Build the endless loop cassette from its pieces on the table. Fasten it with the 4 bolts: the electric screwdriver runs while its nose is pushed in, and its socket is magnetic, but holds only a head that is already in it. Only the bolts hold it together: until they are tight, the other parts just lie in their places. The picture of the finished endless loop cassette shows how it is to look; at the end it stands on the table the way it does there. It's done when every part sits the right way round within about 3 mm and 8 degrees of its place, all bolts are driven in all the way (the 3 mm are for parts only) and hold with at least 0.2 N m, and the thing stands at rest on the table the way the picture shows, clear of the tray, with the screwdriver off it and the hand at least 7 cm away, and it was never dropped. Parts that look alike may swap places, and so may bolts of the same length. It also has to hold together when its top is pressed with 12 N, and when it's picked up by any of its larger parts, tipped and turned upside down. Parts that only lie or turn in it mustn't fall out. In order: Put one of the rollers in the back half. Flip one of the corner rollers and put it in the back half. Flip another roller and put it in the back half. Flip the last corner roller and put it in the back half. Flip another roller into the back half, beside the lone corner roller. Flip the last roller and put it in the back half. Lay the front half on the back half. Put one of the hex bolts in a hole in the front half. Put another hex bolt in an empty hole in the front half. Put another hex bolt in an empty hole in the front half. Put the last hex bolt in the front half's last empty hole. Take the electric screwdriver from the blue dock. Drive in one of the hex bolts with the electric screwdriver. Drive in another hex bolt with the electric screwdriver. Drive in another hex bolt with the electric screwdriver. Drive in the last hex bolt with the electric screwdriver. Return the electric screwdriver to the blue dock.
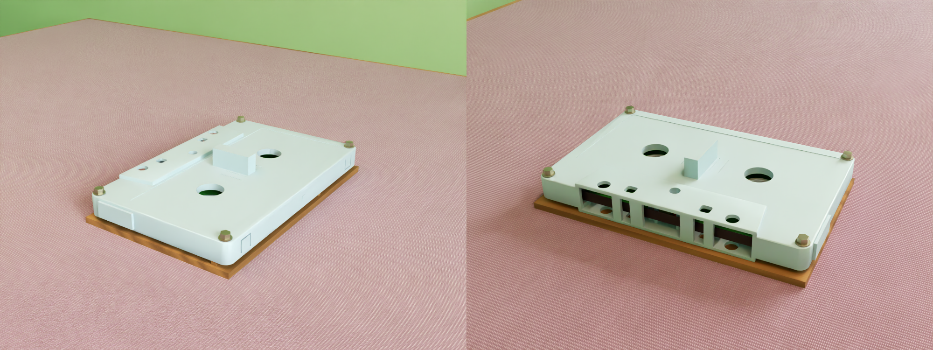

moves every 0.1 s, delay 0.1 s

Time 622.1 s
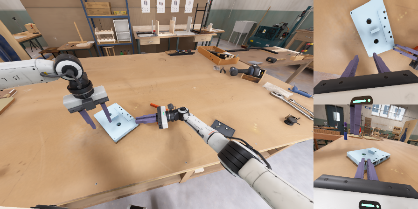C544 R474620341402517495495501600011e565584277 L441600320499600500584501554057e382527274

R500500500
hold
hold
hold
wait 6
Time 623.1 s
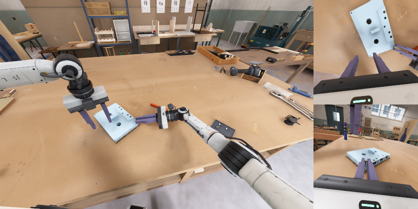C544 R474620341402517495495501600011e565584277 L441600320499600500584501554057e382527274

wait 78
R500500500500500500514
R500500500500500500508
hold
hold
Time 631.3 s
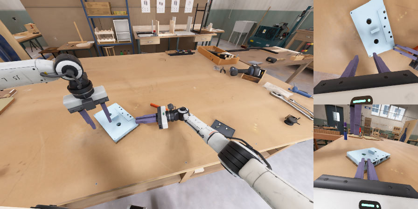C544 R474620341402517495495500600011e565584277 L441600320499600500584501554057e382527274

hold
hold
R500498500
R500492500
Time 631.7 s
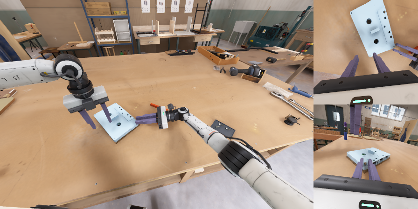C544 R474619341402517495495500600019e565584277 L441600320499600500584501554057e382527274

R504485500500499498500
R515477500501498493500
R528473499503498489500
R540480497503498486500
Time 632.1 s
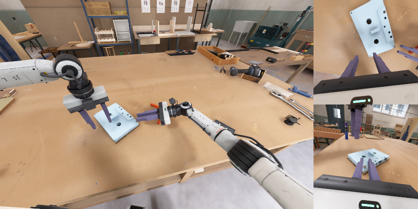C544 R480610341404527494494499600019e578581278 L441600320499600500584501554057e382527274

R547490496503497484504
R550496497503496483500
R551498497503496483500
R551499497503496483497
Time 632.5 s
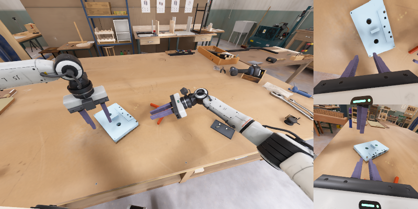C544 R499608340412548493490496599023e591574278 L441600320499600500584501554057e382527274

R552499497503496483500
R554500497503496483500
R554501498503496483508e521474496
R552501498502496483500
